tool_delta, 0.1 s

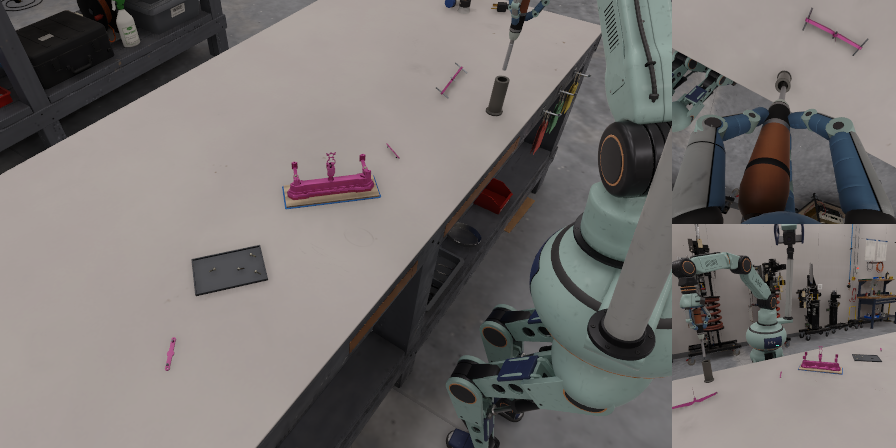R 457 561 1245, -4 100 -3, 60 5 80, 21, tips 0 -28 145, 13 6 143, -12 7 143. Base. Camera 836, 0 73 69, 100 1 0

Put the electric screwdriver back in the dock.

R499499505500500500486t499531483i487487489m518476481 B500500500
